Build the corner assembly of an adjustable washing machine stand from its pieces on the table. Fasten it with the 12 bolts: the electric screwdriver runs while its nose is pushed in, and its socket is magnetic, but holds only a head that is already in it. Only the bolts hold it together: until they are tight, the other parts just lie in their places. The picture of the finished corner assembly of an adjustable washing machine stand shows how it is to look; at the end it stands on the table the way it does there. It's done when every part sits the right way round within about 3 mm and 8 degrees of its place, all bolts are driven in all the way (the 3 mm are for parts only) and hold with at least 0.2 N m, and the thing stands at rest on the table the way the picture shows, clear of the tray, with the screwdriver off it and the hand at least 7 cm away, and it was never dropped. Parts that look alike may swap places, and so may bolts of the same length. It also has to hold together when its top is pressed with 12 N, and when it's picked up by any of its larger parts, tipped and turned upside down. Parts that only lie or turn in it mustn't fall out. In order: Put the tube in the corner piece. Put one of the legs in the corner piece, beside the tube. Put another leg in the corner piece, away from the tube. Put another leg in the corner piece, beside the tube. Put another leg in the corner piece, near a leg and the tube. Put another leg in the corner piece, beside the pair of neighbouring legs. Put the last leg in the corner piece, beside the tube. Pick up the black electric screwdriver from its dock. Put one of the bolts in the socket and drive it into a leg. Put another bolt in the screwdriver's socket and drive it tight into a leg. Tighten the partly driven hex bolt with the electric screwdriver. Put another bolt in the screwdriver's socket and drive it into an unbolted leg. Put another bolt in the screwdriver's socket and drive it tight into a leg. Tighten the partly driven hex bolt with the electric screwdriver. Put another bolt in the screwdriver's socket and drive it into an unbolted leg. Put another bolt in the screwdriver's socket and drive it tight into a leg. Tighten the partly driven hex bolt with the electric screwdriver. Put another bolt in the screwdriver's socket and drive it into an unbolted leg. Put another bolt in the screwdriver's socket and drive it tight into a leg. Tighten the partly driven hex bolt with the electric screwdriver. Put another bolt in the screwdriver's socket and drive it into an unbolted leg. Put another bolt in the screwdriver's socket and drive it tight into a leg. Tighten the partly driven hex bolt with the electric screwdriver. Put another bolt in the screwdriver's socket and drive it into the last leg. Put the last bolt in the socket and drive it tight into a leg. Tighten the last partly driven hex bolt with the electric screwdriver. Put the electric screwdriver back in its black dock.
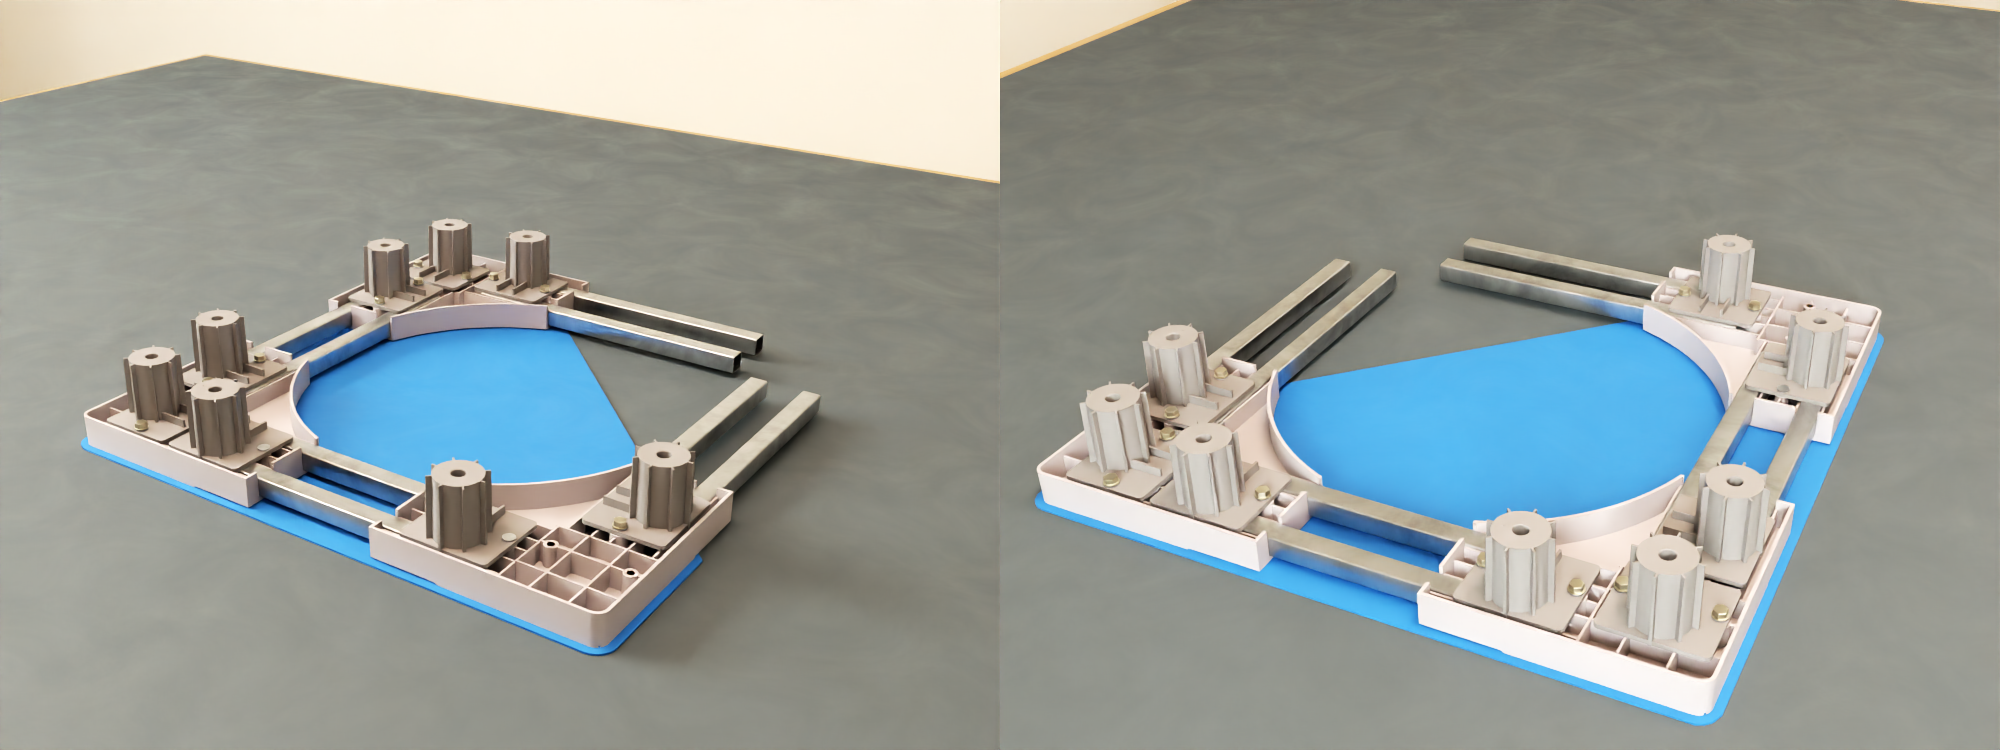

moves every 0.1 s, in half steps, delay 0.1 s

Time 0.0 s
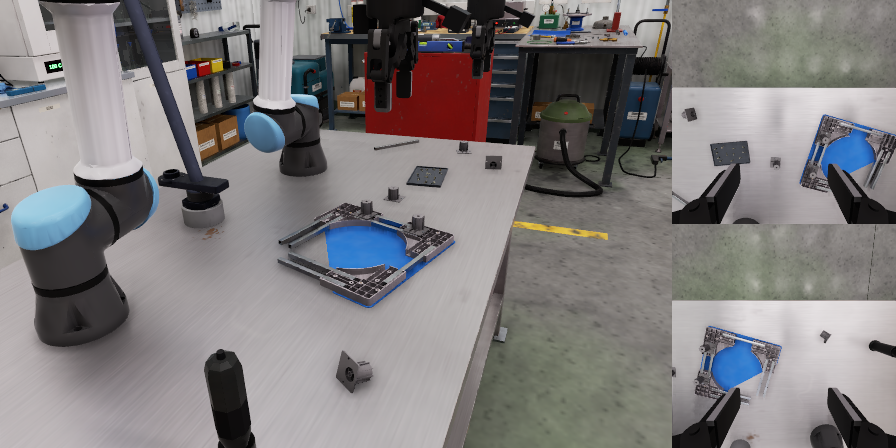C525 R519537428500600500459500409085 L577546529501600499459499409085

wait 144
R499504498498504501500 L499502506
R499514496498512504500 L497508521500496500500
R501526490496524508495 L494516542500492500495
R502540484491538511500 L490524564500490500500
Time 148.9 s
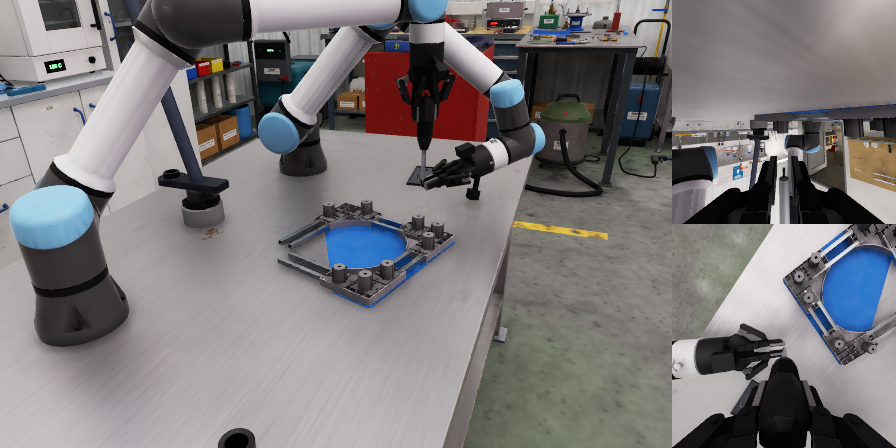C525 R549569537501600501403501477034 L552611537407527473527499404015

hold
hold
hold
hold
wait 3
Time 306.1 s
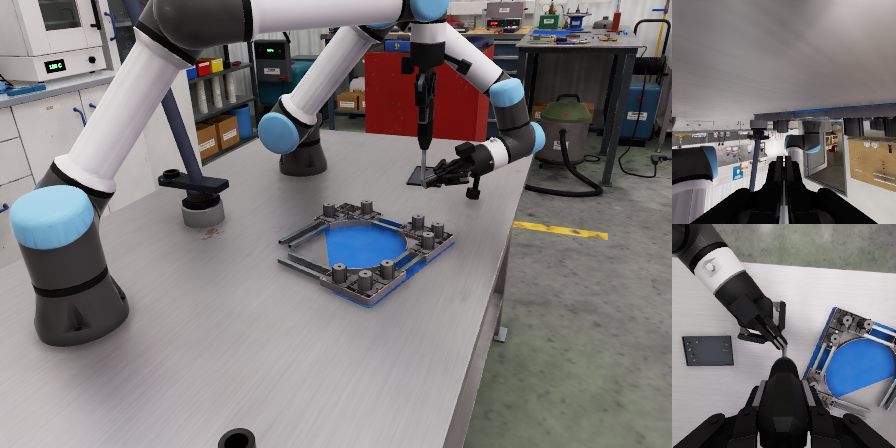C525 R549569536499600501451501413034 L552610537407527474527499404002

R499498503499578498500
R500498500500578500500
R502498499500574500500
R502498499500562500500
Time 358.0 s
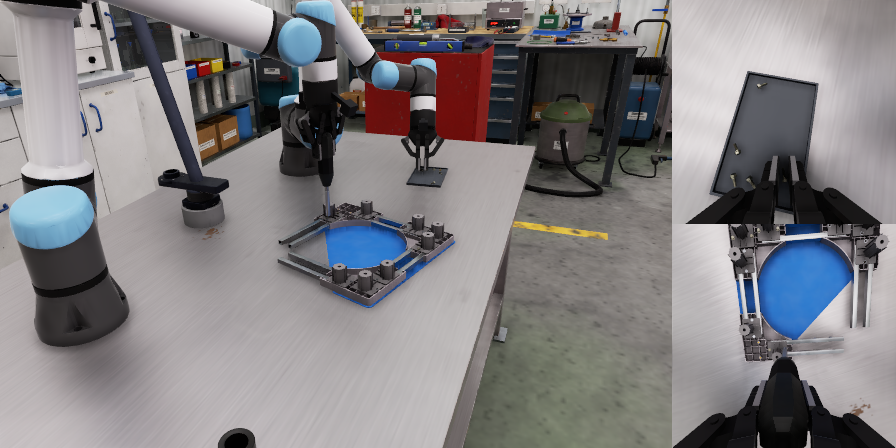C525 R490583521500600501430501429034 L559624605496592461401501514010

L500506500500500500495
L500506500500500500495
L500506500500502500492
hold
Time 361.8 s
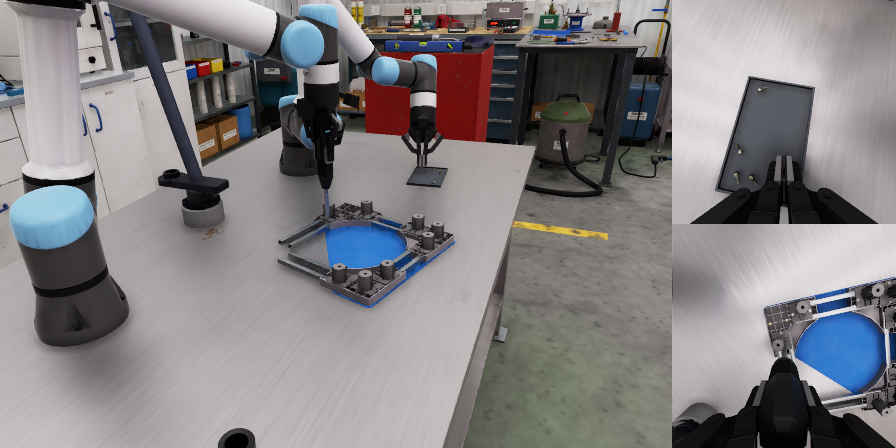C525 R490585520498600500559501419034 L559621605495592461401501515002

R496500498502582499500
R501500494503580501500
R504498499501580502500
R504500502499578503500
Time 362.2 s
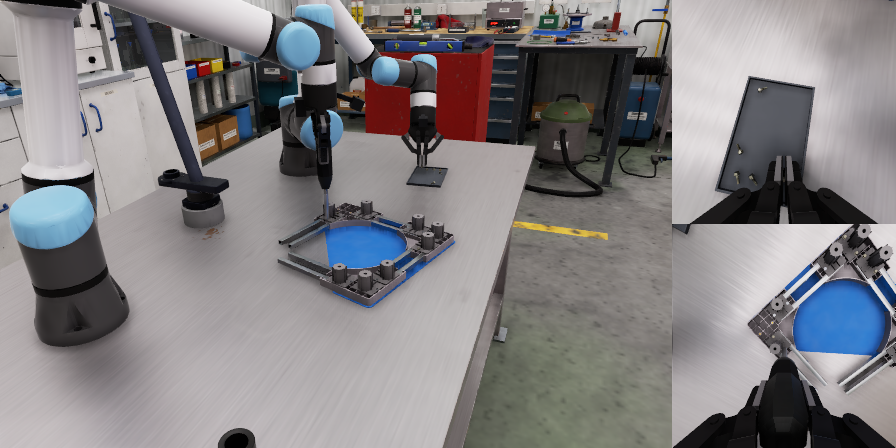C525 R489585520500600501506501400034 L559621605495592461401501515002

R501500502498578501500
R498500501499574498500
R498500501499570498500
R500500500500552500500
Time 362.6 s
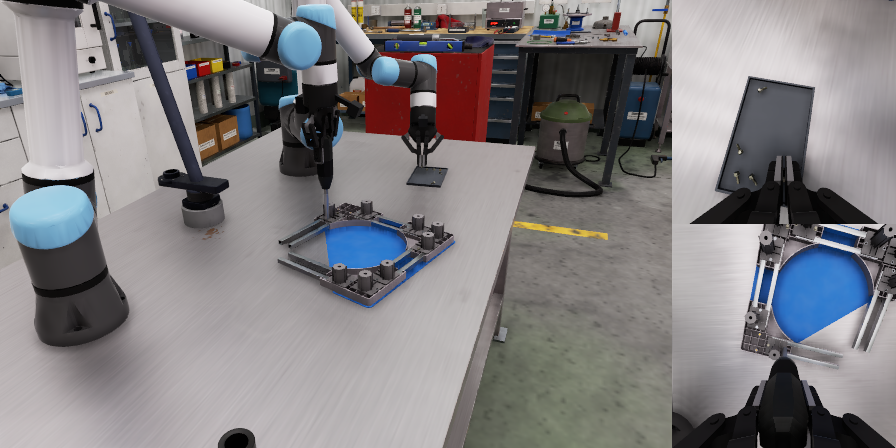C525 R490585520500600501449501414034 L559621605495592461401501515002

R502500499500526500500
hold
hold
hold
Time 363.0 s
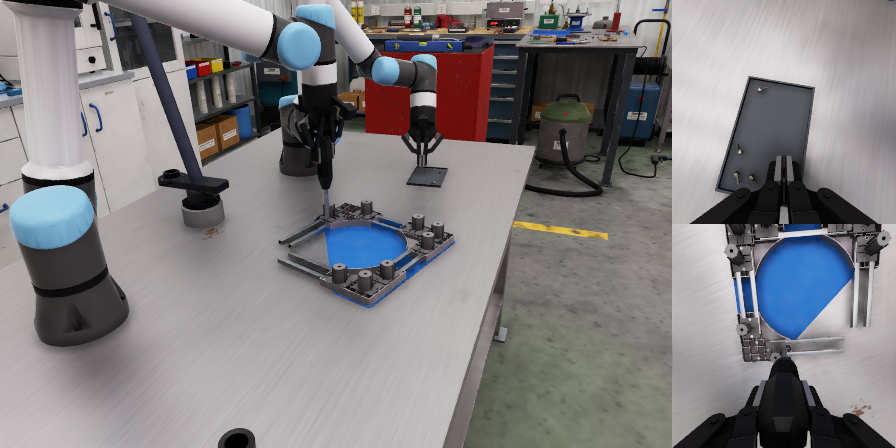C525 R490585520500600501430501429034 L559621605495592461401501515002

hold
hold
hold
hold
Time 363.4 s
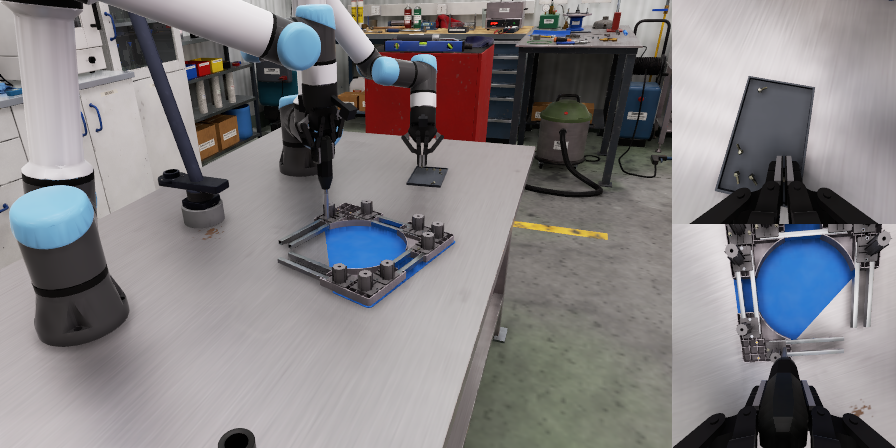C525 R490585520500600501430501428034 L559621605495592461401501515002

hold
hold
hold
R500502500
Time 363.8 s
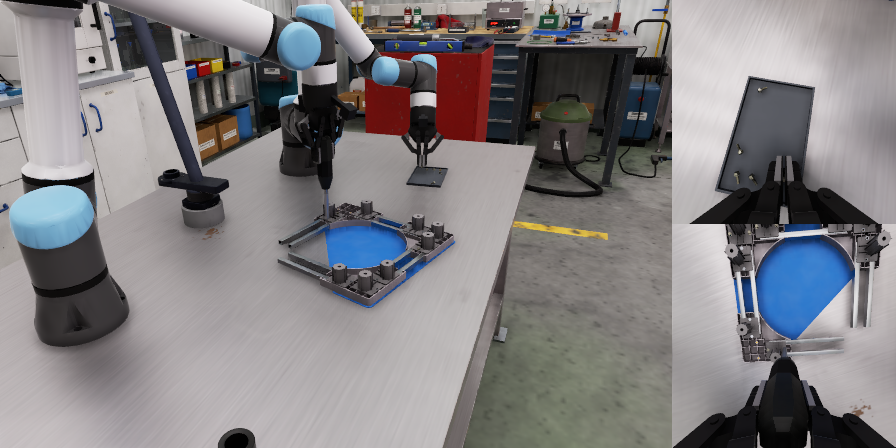C525 R490585520500600501430501428034 L559621605495592461401501515002

R502506499
R502508499
R500508500
R500508500
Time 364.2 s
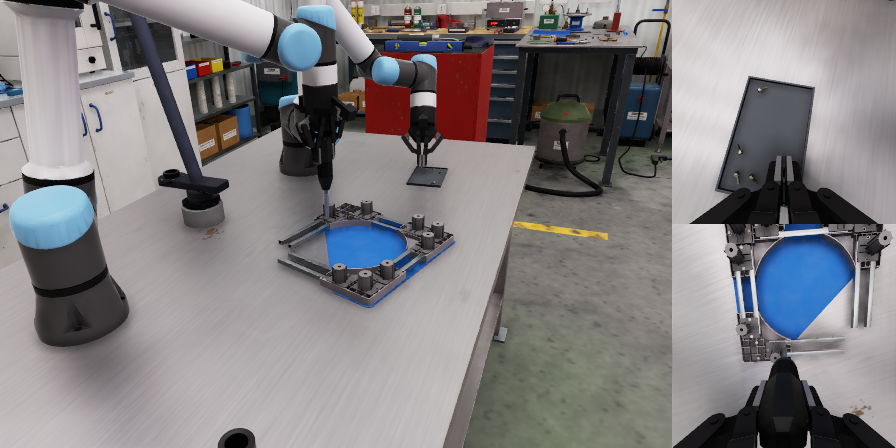C525 R490585520500600502430501428034 L559621605495592461401501515002

hold
hold
hold
hold
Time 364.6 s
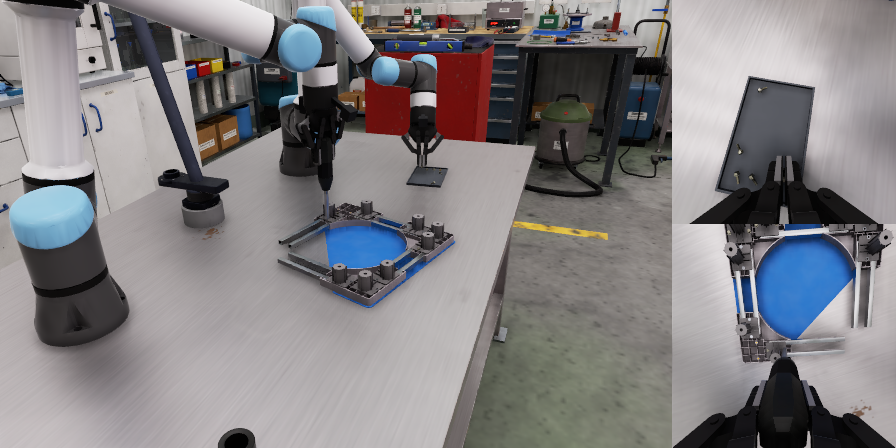C525 R490586520500600501430501428034 L559621605495592461401501515002

R499508498
hold
hold
hold
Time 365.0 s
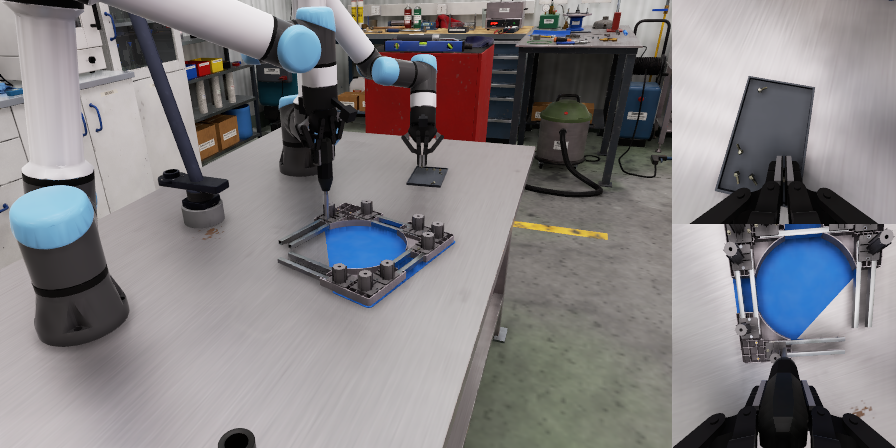C525 R490586520500600502430501428034 L559621605495592461401501515002

hold
hold
hold
hold
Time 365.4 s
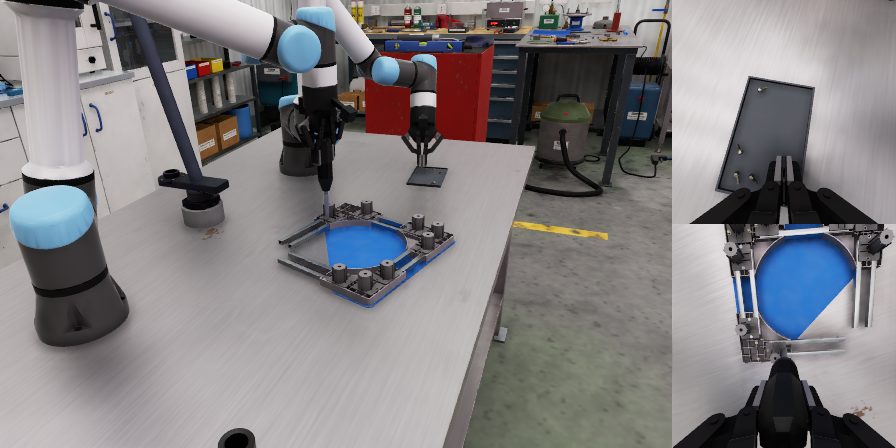C525 R490586520500600502430501428034 L559621605495592461401501515002

hold
hold
R502508499
hold
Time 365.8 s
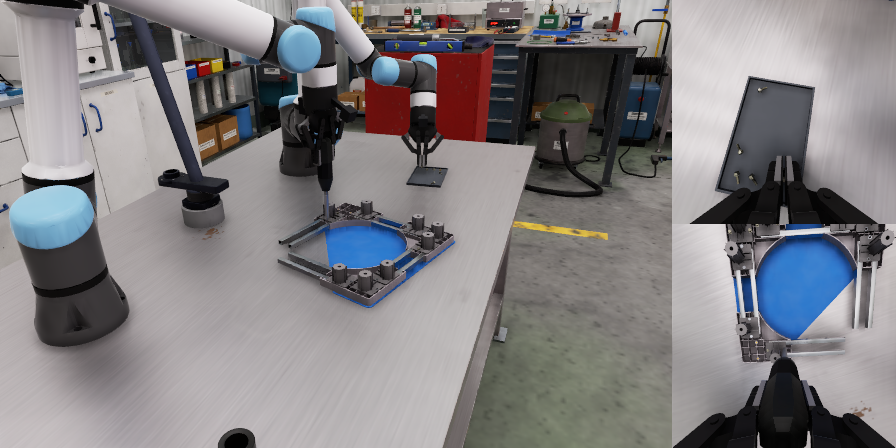C525 R490586520500600501431501428034 L559621605495592461401501515002

hold
hold
hold
hold
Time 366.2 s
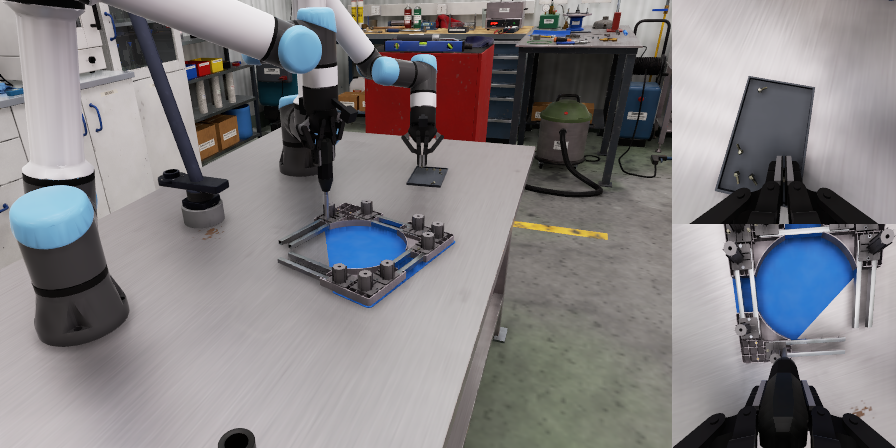C525 R490586520500600502430501428034 L559621605495592461401501515002

hold
R501502497
R501498497
R501498497
hold
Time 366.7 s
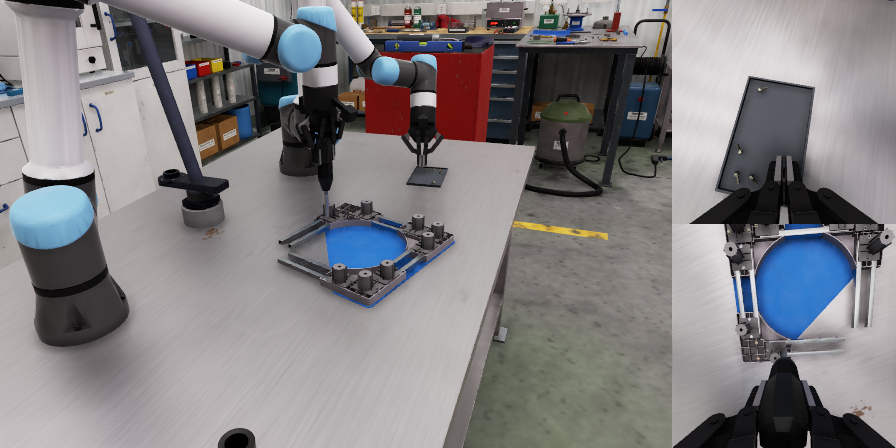C525 R490586520500600502430501428034 L559621605495592461401501515002

R500502500
hold
hold
hold
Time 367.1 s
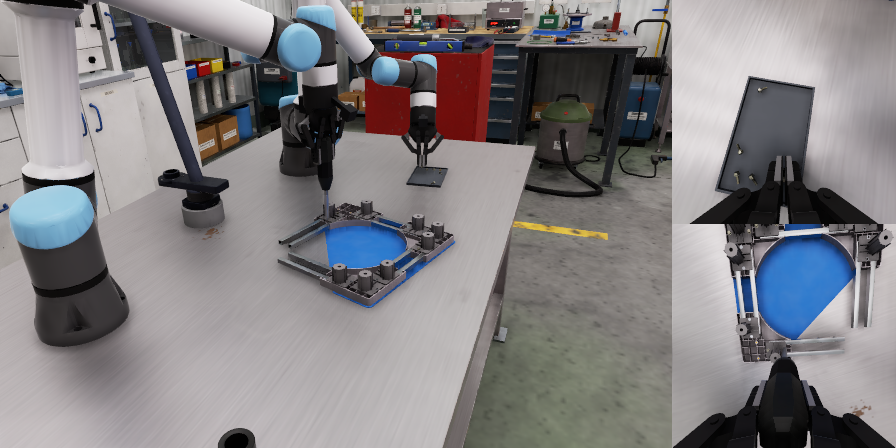C525 R490586520500600502430501428034 L559621605495592461401501515002

hold
hold
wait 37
R502492499 L500490500500498500500
R500474500 L502474499
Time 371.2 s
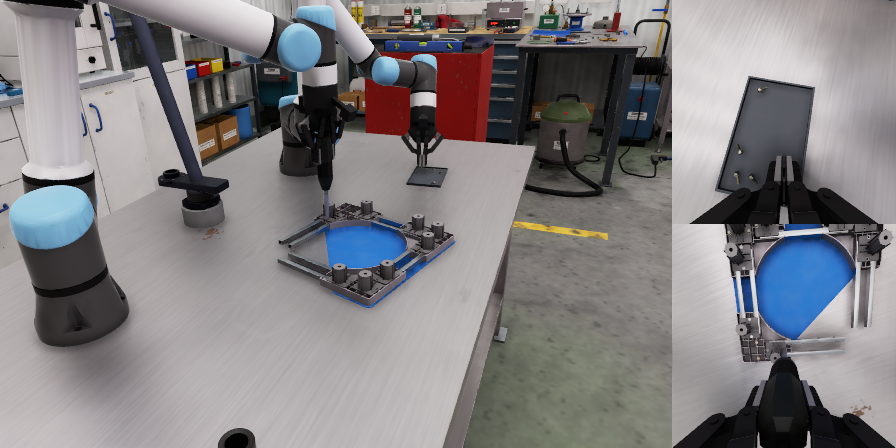C525 R490585520500600502430501428034 L559621605495592461401501515002

R506450501499504498500 L501464490502492506500
R518430505500506500500 L499466477504482517500
R538426511500512500500 L499476462507472529500
R564432517500518500500 L501488451508464538500
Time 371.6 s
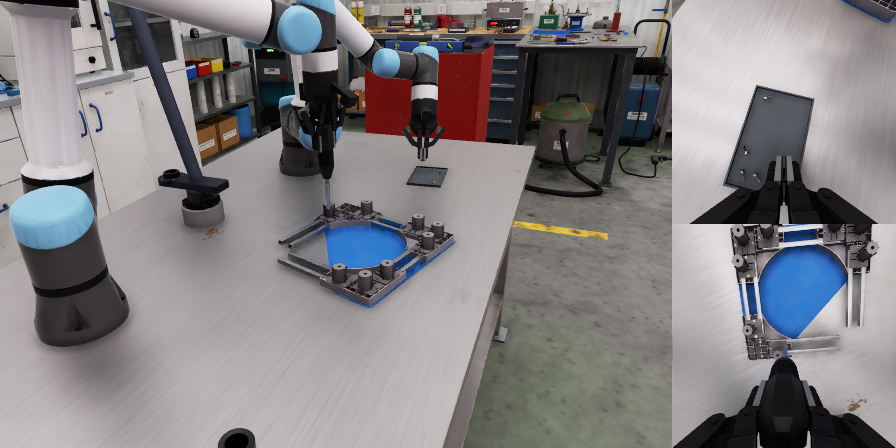C525 R493574521501600501428501431034 L559614601491592463400492504002

R579448522500524500500 L499496445511460541500
R592460526500528500500 L499498441513458542500
R593472527500528500500 L499498441515458541500
R597484527500528500500 L499498438517456539500
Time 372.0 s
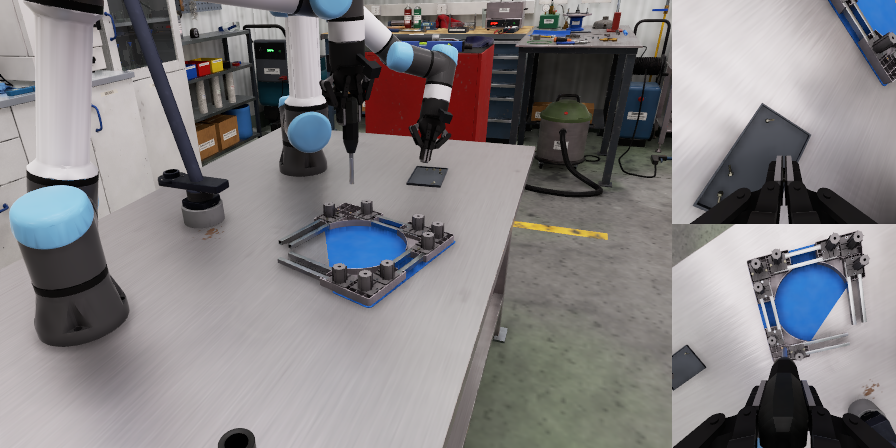C525 R508564525501600501418501443034 L559613590477591466408468477002

R597492527502528499500 L501498440518458538500
R597502527502530499500 L501498440519460540500
R592510526502526499500 L499496441521460539500
R583514519502520499500 L498496439525460538500
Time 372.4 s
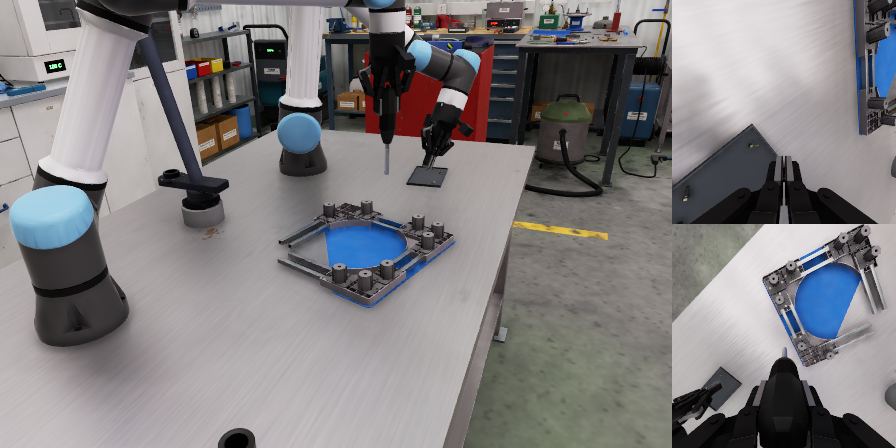C525 R529563531500600501407501463034 L559612577461586469434450445002

R565510514501512497500 L499494441527462537500
R549508513499506498500 L499494441528462539500
R528506510 L498494443530462538500
R512502504 L499496445532464537500
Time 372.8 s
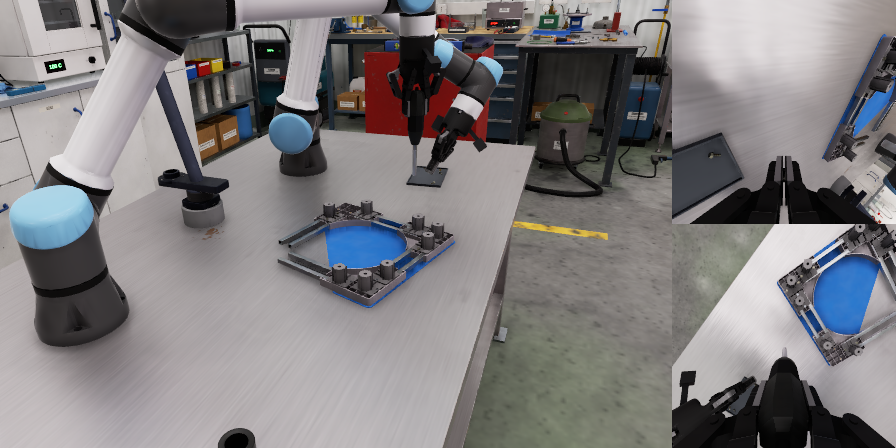C525 R545566535500600500404500473034 L559611562444578472474451417002

R503498501502500499500 L500498442533466536500
L501500440536468536500
L499498441537470533500
L497498442537470533500
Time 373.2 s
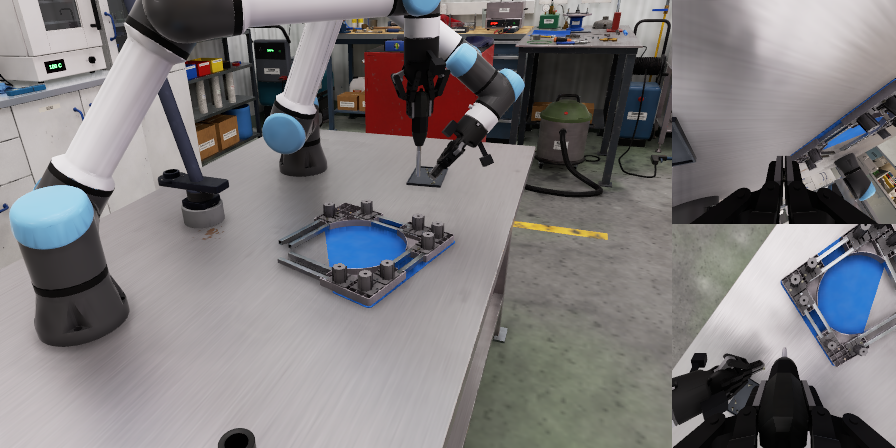C525 R545566535501600501404501473034 L559611551432569475504470405002

L492498448532474529500
L486498461523484521500
L481498474513490513500
L473498484
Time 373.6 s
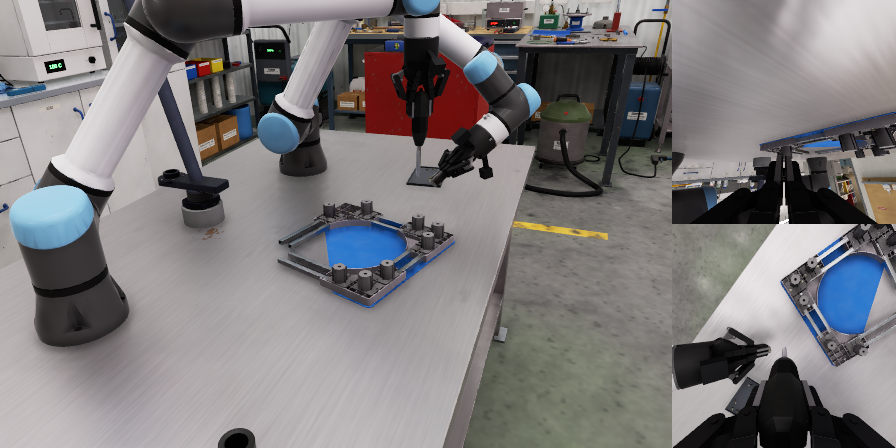C525 R545566535501600501404501473034 L557610540423559478525497403002

L476498492501498502500
hold
hold
hold
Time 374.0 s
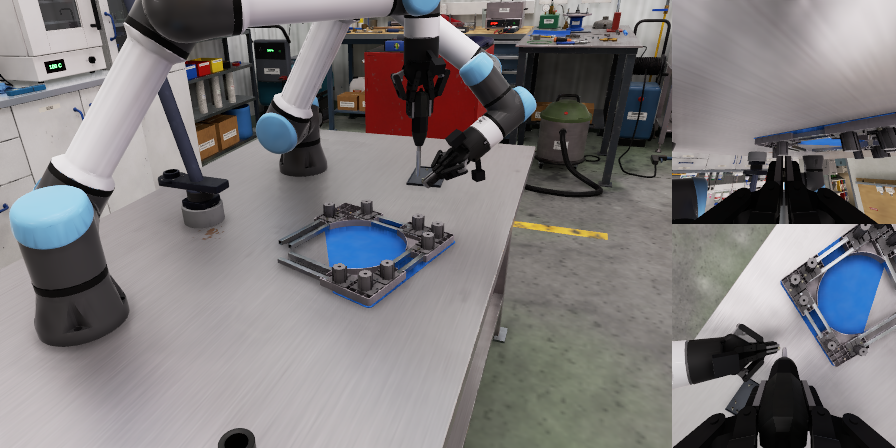C525 R545566535501600501404501473034 L552610537422558478527500404002

hold
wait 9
R508500502
R519504504
R519508504
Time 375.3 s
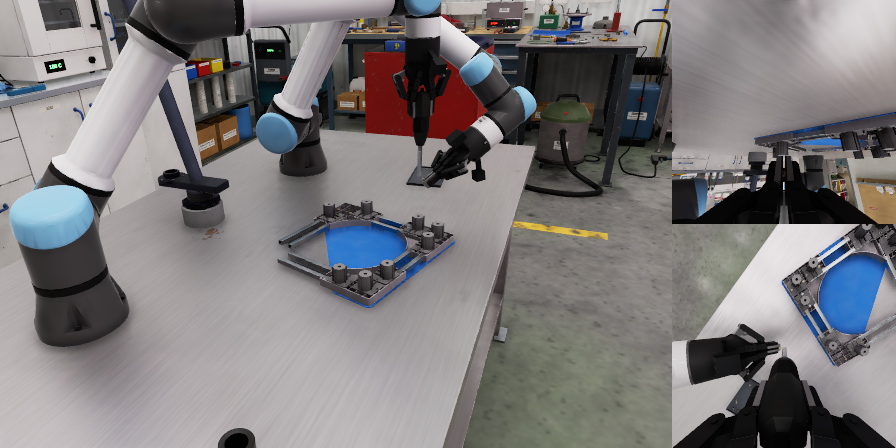C525 R547567536501600501404501473034 L552610537422558478527500404002

R511510502
R503506501500482500500
R500502500500454500500
R500498500500436500500
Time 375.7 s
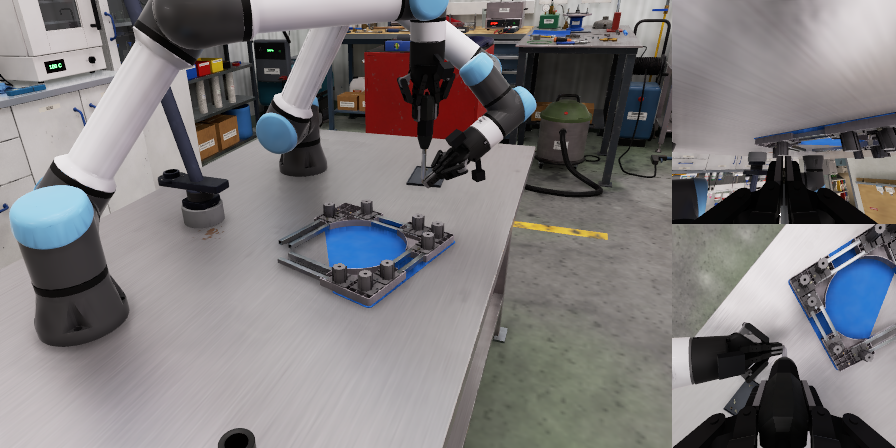C525 R549569536500600501410501457034 L552610537422558478527500404002

R502498499500430500500
R501500502500426500500
R501500504500428500500
R497500502500428500500
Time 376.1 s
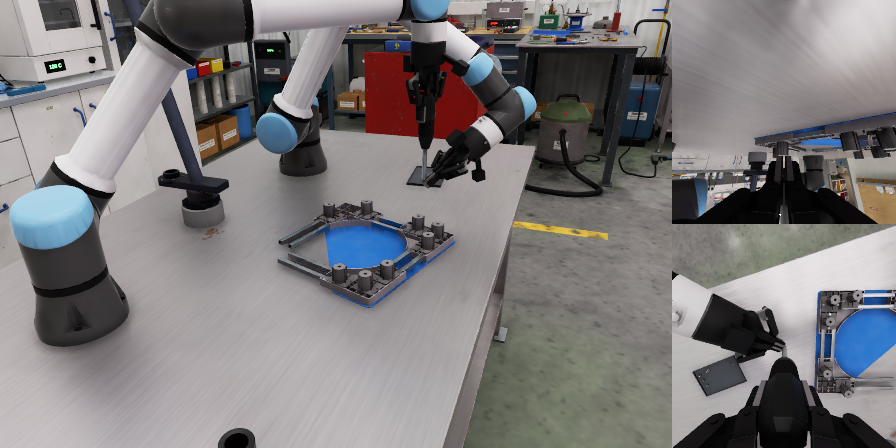C525 R549569537500600501445501416034 L552610537422558478527500404002

R493500497500428500500
R497500495500428500500
R504498495500432500500
R504498499498442501500
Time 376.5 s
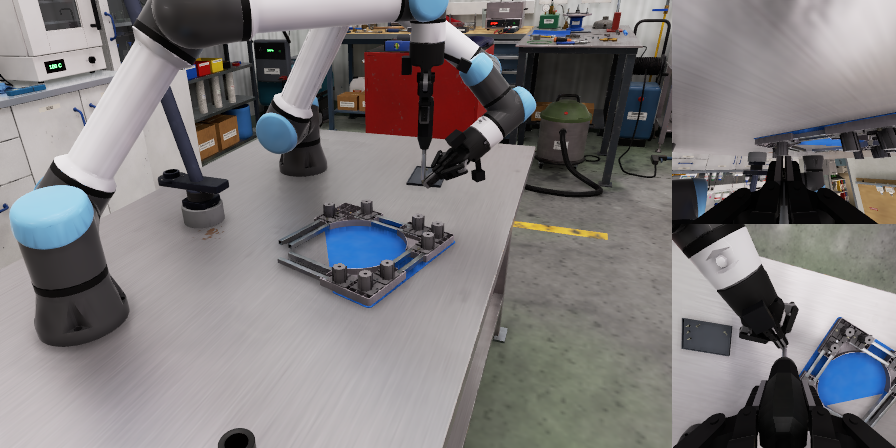C525 R548569536500600502489501401034 L552610537422558477527500404002

R502498506498458501500
R496500505499498498500
R494500499499546498500
R499498496500576500500
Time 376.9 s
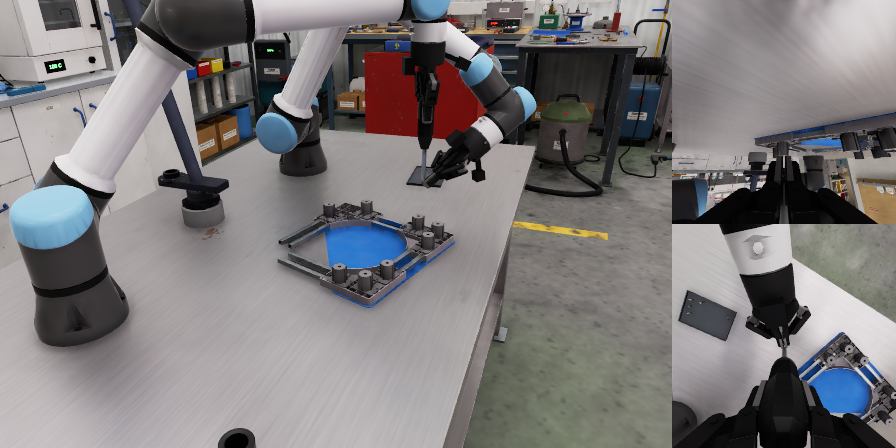C525 R548569536500600501497501400034 L552610537421558478527500404002

R504498495501582502500
R504498499500582500500
R501500504497580499500
R499500503497576499500
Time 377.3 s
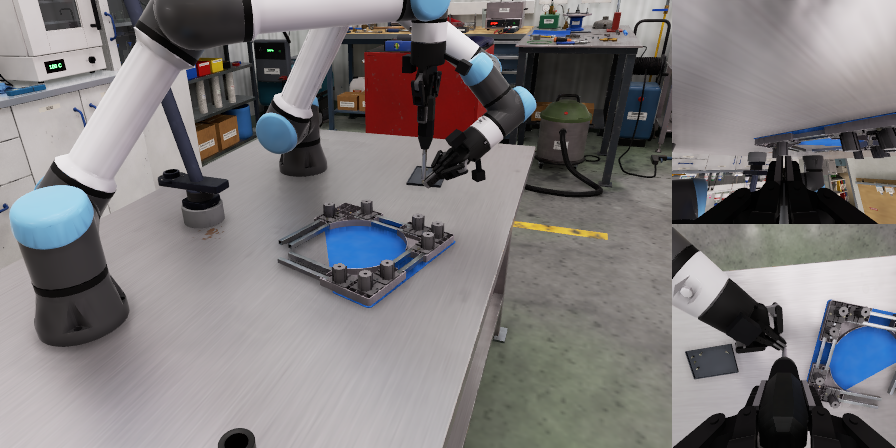C525 R549569536500600501445501416034 L552610537422558477527500404002

R499500498500578500500
R499500498500576500500
R500500500500574500500 L500498500
R500498500497554499500
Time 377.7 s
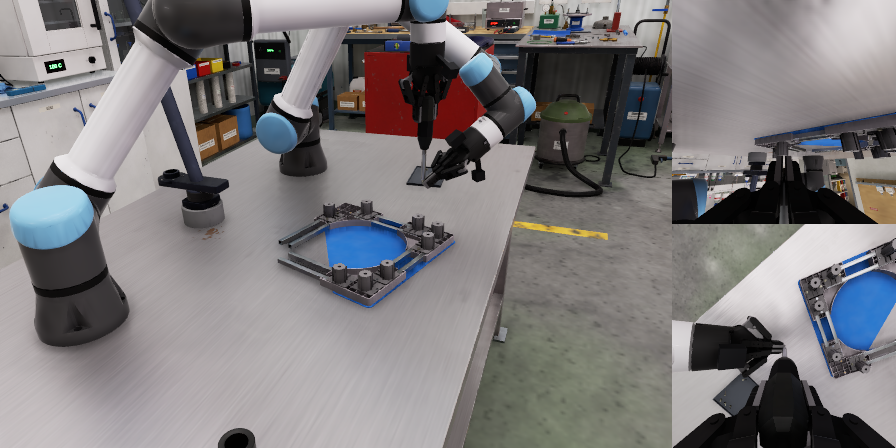C525 R549569536501600501406501467034 L552610537422558478527500404002

R500498500498524501500
hold
R499500498500500500500
hold
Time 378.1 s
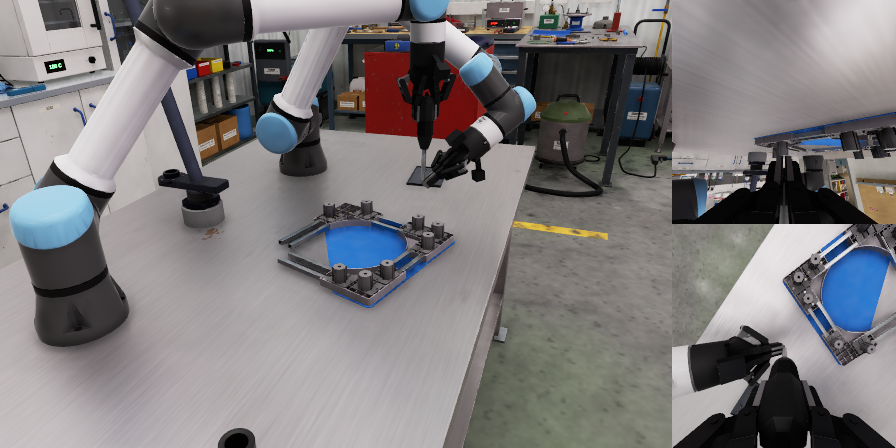C525 R549569536501600501403501477034 L552610537422558478527500404002

hold
R500500500498490501500
R500500500498472501500
R500500500500458500500
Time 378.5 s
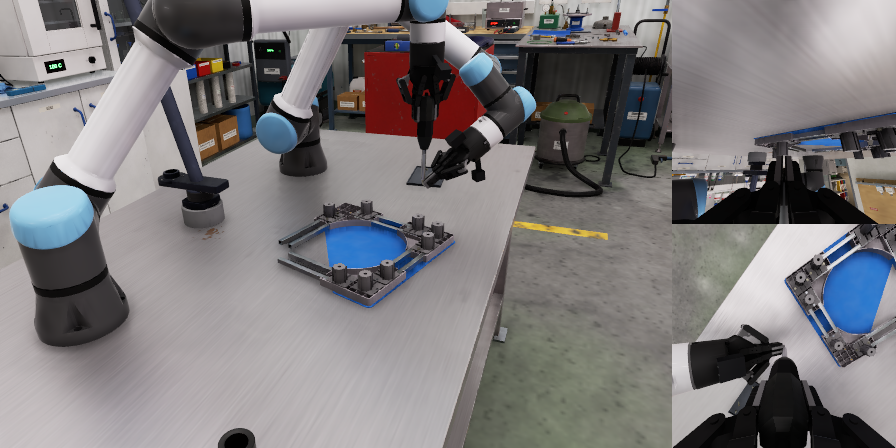C525 R549569536501600501404501471034 L552610537422558477527500404002

R498500501500452500500
R498500501500452500500
R497500499500452500500
R498500497500452500500
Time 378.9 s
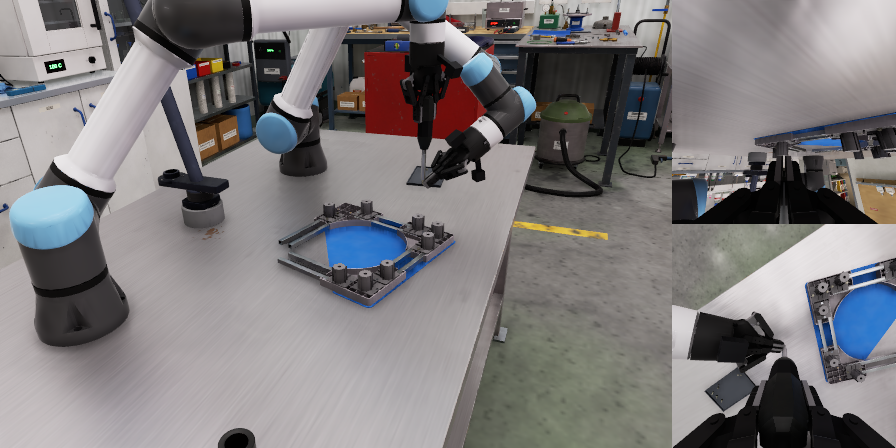C525 R548569536500600501423501436034 L552610537422558478527500404002

R501500497500452500500
R504500499498454501500
R502500503498454501500
R499500503499452498500
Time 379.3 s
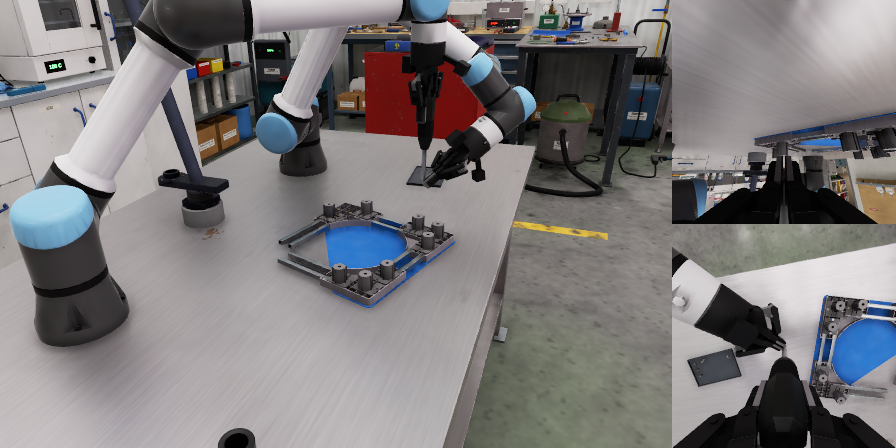C525 R549569536499600501452501413034 L552610537422558478527500404002

R498500501499452498500
R499500498500454500500
R501500497500454500500
R501500497500452500500
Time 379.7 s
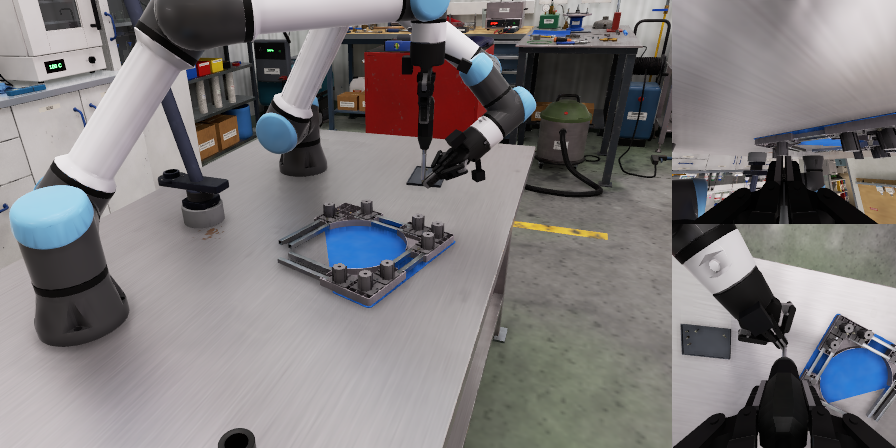C525 R548569536499600501481501402034 L552610537422558477527500404002

R500500500500452500500
R500500500500454500500
R500500500500452500500
R500500500500462500500
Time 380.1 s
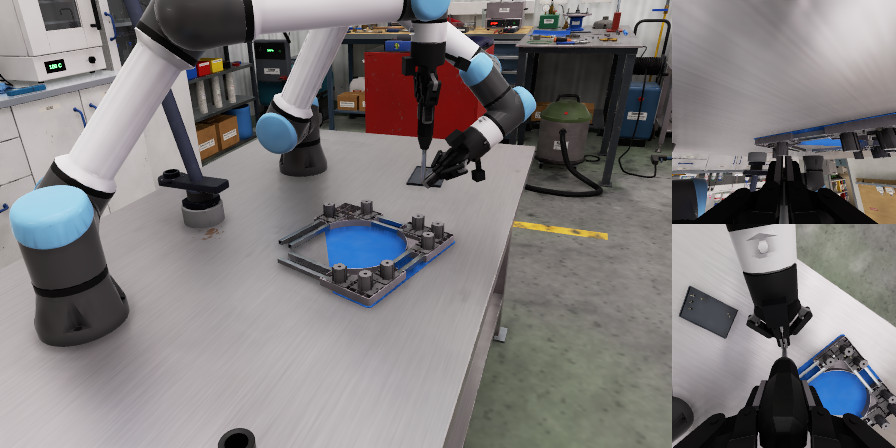C525 R549569536499600501518501402034 L552610537422558478527500404002

R500500500500482500500
hold
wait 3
R500498500
hold
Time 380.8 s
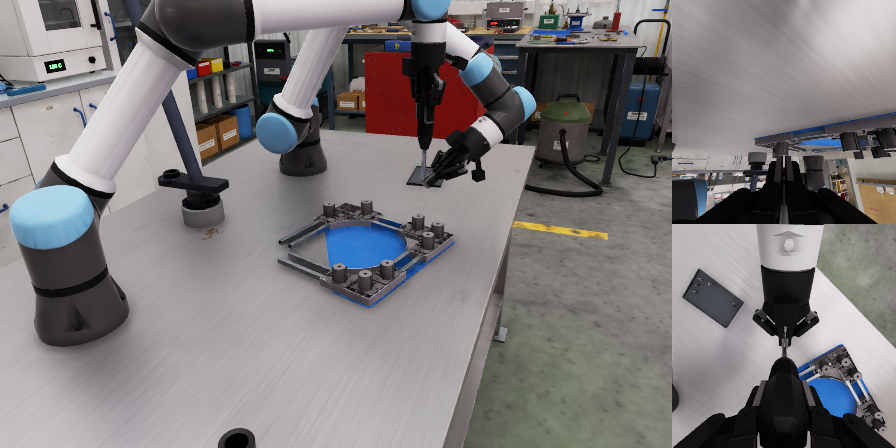C525 R549569536499600501531501405034 L552610537422558478527500404002

hold
R500498500500510500500
R500498500500544500500
R498498501500574500500
R498498501500586500500
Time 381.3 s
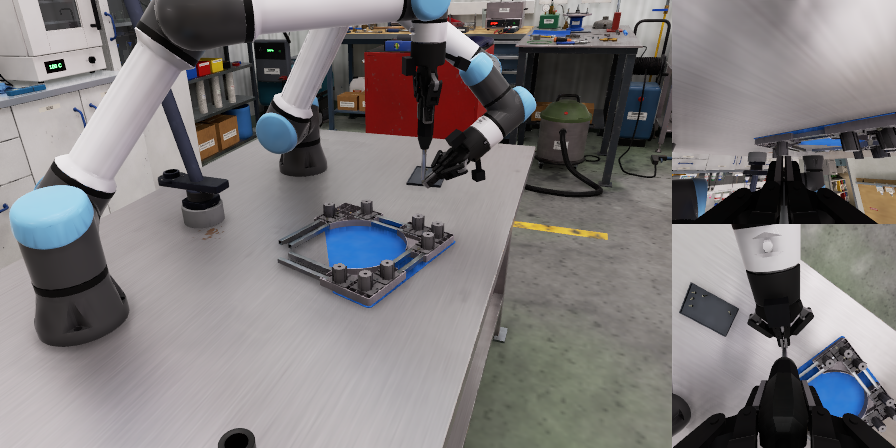C525 R549569536499600501509501400034 L552610537422558478527500404002

R500498500500586500500
R500498500500584500500
R500498500500574500500
R500498500500544500500
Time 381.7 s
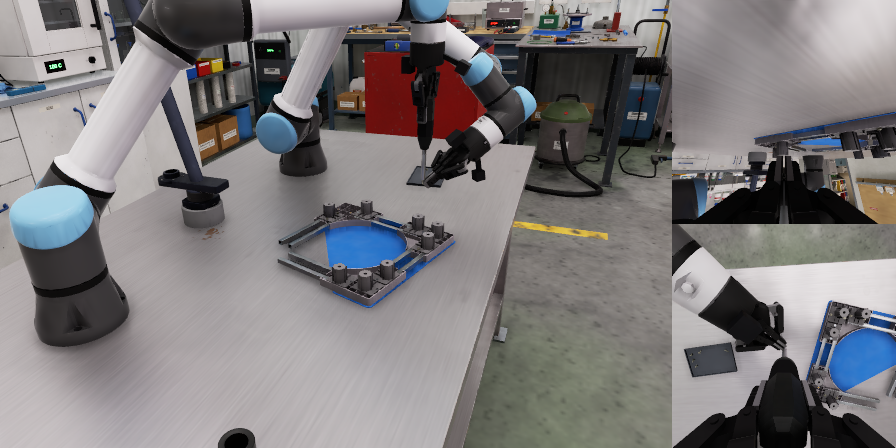C525 R548569536500600501447501415034 L552610537422558478527500404002

hold
hold
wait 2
R500500500
hold
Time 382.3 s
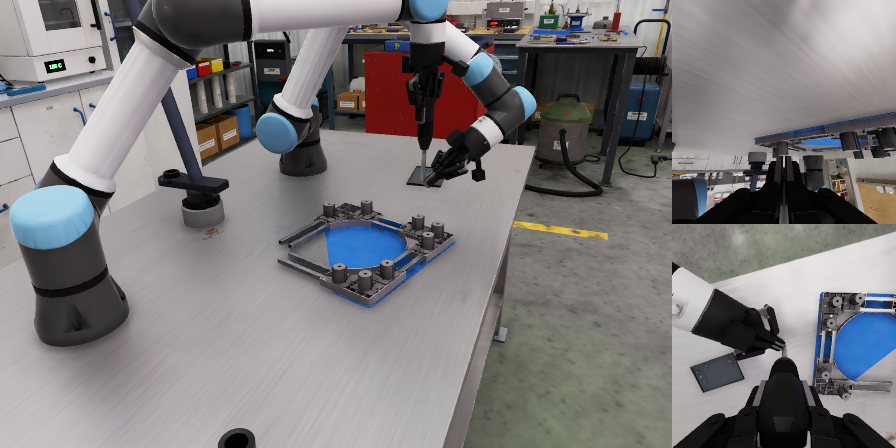C525 R548569536500600501438501422034 L552610537422558478527500404002

R501500502
hold
hold
L500502500500500500514
